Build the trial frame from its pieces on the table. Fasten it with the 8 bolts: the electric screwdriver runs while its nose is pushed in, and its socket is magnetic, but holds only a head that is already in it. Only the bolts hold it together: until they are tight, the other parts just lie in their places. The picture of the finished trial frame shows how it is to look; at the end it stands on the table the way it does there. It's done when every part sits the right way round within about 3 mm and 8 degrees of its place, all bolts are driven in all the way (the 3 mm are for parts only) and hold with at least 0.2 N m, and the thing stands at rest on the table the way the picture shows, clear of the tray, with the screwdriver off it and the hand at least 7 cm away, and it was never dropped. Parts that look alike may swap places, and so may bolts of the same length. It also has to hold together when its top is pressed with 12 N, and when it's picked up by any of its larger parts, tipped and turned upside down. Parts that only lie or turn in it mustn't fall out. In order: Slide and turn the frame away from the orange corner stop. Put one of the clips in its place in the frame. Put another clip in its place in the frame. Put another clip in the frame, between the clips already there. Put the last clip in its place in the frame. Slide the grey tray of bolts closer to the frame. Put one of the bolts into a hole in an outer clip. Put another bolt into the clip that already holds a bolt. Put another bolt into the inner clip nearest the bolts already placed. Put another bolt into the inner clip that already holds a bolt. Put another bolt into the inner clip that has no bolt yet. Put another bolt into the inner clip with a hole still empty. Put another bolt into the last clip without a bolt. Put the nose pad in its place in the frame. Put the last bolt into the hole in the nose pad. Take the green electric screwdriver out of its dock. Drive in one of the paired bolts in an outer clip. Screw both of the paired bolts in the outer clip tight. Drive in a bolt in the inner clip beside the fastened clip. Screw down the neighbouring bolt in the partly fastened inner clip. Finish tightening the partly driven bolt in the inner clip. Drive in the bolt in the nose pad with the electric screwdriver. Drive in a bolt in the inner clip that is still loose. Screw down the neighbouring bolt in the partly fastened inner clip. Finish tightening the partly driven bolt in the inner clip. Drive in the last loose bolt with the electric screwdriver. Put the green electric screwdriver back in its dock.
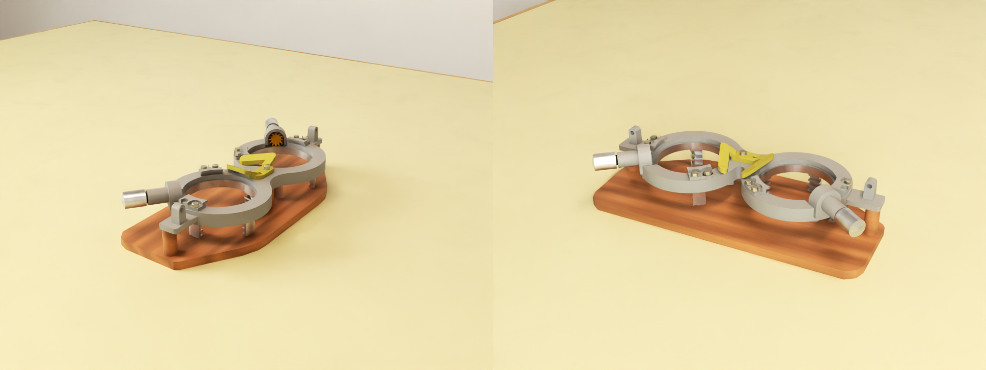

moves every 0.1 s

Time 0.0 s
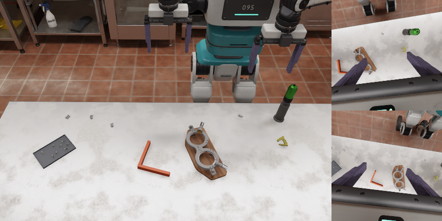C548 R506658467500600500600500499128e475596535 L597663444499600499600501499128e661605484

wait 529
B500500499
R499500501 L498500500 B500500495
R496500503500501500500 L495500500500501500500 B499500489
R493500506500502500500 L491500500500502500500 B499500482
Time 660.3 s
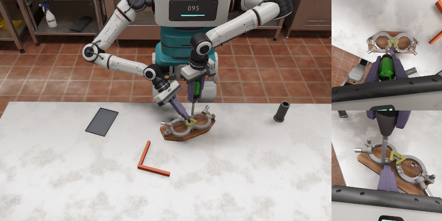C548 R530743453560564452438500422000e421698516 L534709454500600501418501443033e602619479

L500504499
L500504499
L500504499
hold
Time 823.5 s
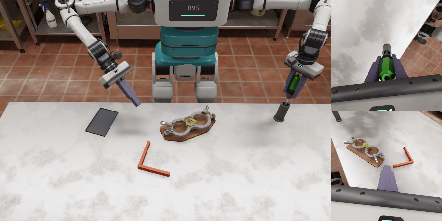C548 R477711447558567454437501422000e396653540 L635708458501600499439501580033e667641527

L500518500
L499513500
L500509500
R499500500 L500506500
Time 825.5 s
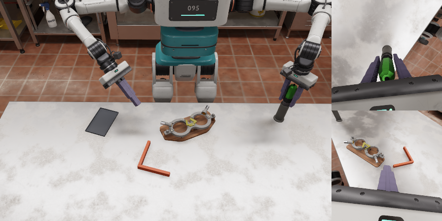C548 R476711447558567454437501422000e396653540 L635719458501600499439501579054e667643526

hold
hold
L500499501
L500494501
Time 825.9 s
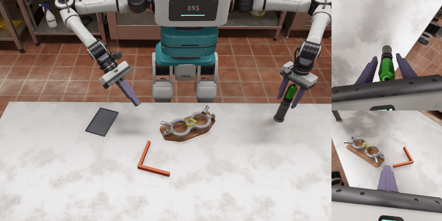C548 R476711447558567454437501422000e396653540 L635719458501600499439501579060e667643526

L501487500
L501477500
L501468500
L501460500e499488501
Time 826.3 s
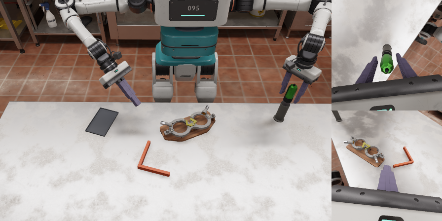C548 R476711447558567454437501422000e396653540 L635710458501600499439501579060e667642527

L500456499
L500459499
L500466500
L499475501
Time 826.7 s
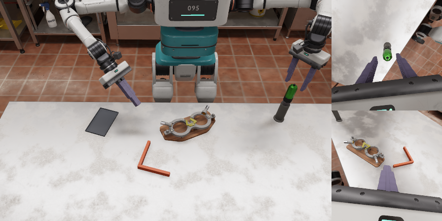C548 R476711447558567454437501422000e396653540 L636692458501600499439501579060e666637526

L499484500
L500493500
hold
hold
hold
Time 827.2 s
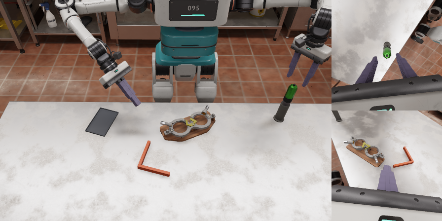C548 R476711447558567454437501422000e396653540 L635688458501600499439501579060e666636526

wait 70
R500500500500500500540
hold
hold
hold
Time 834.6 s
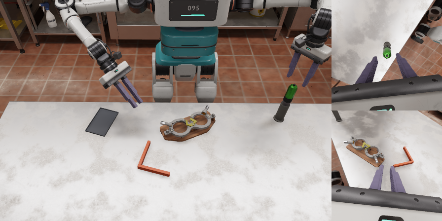C548 R476711447558567454437501422032e396653540 L635688458501600499439501579060e666636525

hold
hold
hold
hold
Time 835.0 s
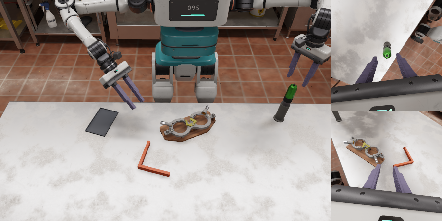C548 R476711447558567454437501422040e396653540 L635688458501600499439501579060e666636525

hold
hold
hold
hold
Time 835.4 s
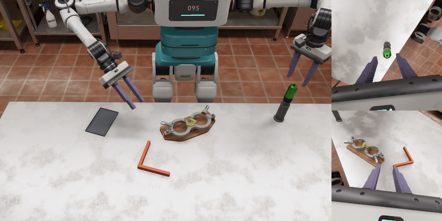C548 R476711447558567454437501422040e396653540 L635688458501600499439501579060e666636525

done
